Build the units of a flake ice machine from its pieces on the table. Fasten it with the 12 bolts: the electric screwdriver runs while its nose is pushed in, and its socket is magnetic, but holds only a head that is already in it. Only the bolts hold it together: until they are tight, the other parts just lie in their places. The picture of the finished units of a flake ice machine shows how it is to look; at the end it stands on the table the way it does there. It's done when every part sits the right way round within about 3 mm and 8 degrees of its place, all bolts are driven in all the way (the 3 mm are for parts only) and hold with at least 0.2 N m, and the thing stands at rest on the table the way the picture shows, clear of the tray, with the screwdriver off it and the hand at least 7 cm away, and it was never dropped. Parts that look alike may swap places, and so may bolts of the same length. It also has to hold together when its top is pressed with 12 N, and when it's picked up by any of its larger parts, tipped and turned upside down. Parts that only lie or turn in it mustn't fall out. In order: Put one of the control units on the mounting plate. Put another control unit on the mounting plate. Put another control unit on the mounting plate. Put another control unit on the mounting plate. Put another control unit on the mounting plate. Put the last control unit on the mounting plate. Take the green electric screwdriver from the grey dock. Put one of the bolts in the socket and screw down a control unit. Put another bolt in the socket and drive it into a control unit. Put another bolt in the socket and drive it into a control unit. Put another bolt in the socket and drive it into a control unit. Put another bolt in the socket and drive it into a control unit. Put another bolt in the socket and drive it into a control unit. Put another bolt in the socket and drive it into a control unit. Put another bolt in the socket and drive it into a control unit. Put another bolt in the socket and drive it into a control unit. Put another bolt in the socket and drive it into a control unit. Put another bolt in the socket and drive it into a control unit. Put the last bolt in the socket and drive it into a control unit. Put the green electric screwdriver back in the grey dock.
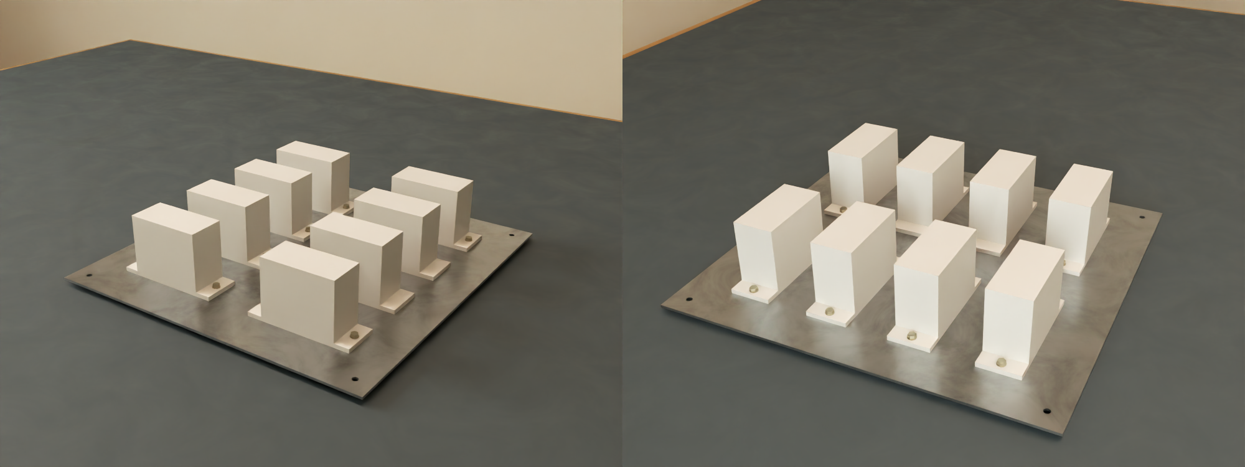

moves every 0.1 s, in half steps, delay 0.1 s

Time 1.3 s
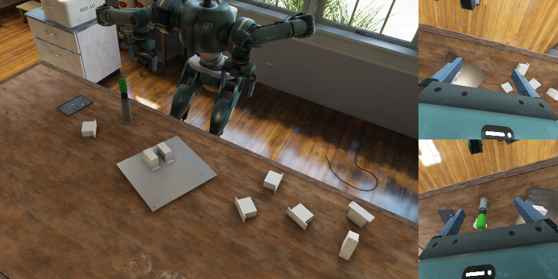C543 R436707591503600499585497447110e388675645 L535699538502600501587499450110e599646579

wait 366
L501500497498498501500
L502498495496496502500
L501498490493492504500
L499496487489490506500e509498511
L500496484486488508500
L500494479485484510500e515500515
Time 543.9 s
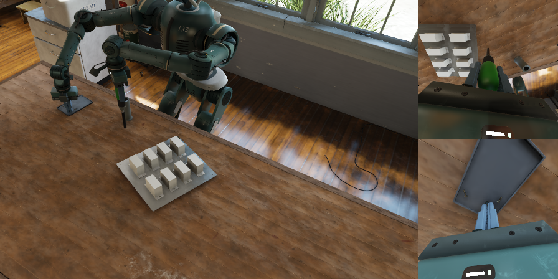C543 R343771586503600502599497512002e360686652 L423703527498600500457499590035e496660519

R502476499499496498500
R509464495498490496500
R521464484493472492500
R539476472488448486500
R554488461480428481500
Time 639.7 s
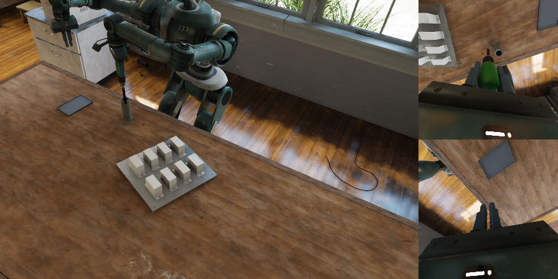C543 R344704625498600497416497446007e364676693 L416701569498600500457499590035e480658528

L490490551
L493492533
L496494518
L498496508
hold
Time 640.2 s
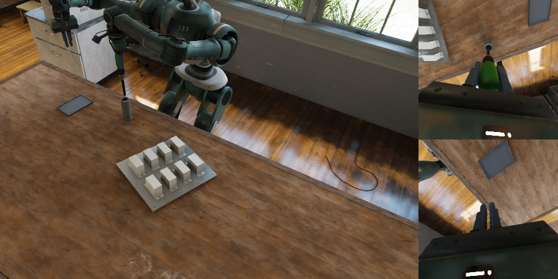C543 R344704625498600497416497446007e364676693 L414699579498600500457499590035e473655534

hold
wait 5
L500504500
L499512498
L497526499
L497540499
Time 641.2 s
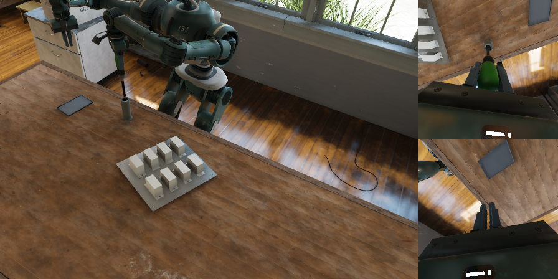C543 R344704625498600497416497446007e364676693 L414701579498600500457499590035e473656534

L498554501
L500564500
L500568500e499526494
L503568501
L502562499
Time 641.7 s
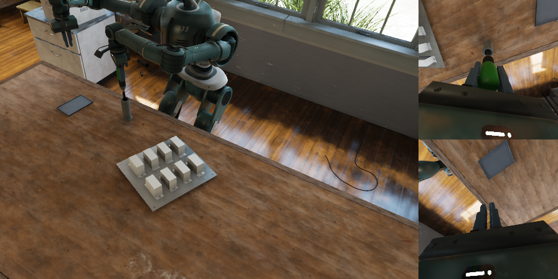C543 R344705625498600497416497446007e364676693 L414717579498600500457499590035e472663533

L500554500
L498544501
L499536503
L501526502
L500518500
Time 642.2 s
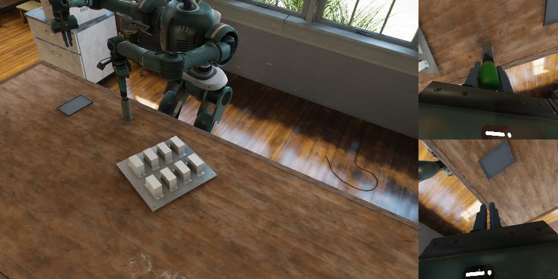C543 R344704625498600497416497446007e364676693 L414729579498600500457499590035e472669532

L499510498
L500506500
R500500500 L498504501
hold
hold
hold
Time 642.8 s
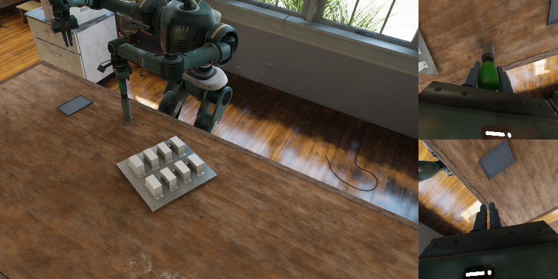C543 R344704625498600497416497446007e364676693 L414732579499600500457499590035e471671532

hold
hold
L498502501501500502525
hold
hold
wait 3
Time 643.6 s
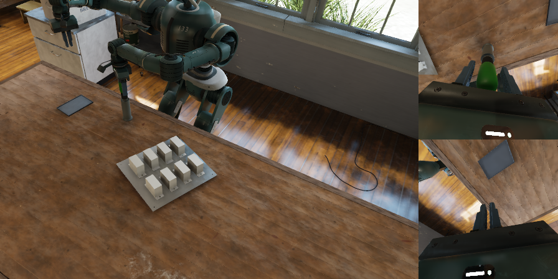C543 R344704625498600497416497446007e364676693 L414732579498600500457499590060e472671532

L500498500
L500490500
L500478500
L500460500
L499442498
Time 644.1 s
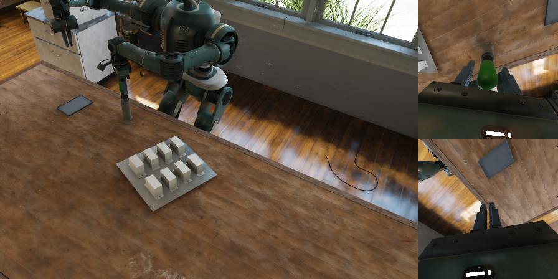C543 R344704625498600497416497446007e364676693 L414729579498600500457499590060e472670532

L499428498
L500422500
L500430500
L500446500
L500464500
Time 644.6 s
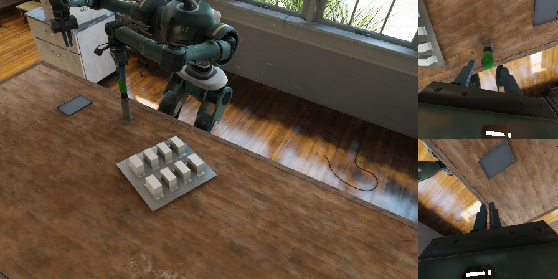C543 R344704625498600497416497446007e364676693 L413711578498600500456499590060e473661533

L501478502
hold
hold
hold
hold
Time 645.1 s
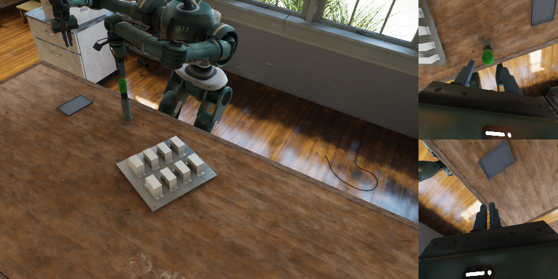C543 R344704625498600497416497446007e364676693 L414707579498600500457499590060e473659533

hold
hold
hold
hold
hold
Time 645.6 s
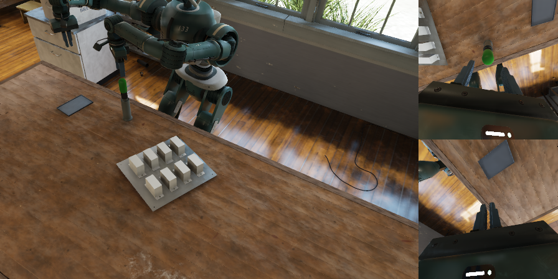C543 R344704625498600497416497446007e364676693 L414707579498600500457499590060e473659533

done
